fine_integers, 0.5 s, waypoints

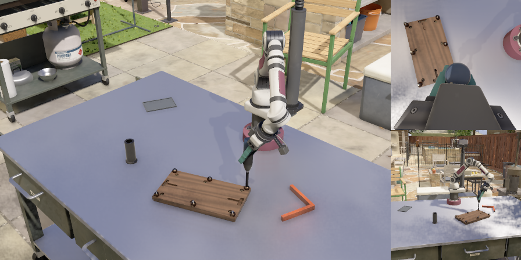R 321 182 160, 2 -50 -87, -100 -3 -1, 34. Camera 1370 1070 1114, -58 -63 -52, -72 69 -3
32091,18199,15961,19568,-19067,5326,3418

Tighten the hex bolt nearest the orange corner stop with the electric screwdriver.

32048,18100,16184,19544,-19050,5258,0
